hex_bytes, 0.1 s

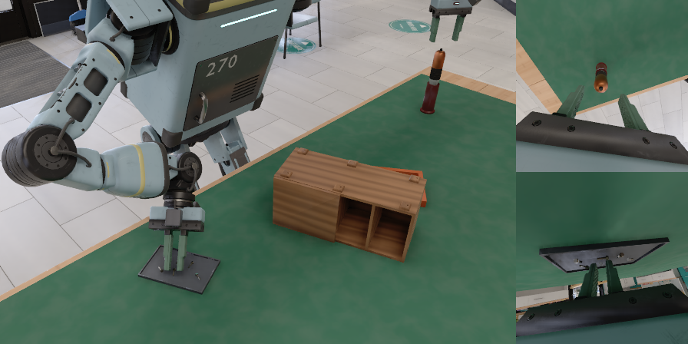R -181 734 698, -4 67 -74, 100 0 -6, 15. L 564 498 1411, 0 100 0, -99 0 -15, 62. Base. Camera 752, 0 58 82, 100 1 0

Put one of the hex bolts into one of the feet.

800800800800800800FEF8008008008008008006F2800800800
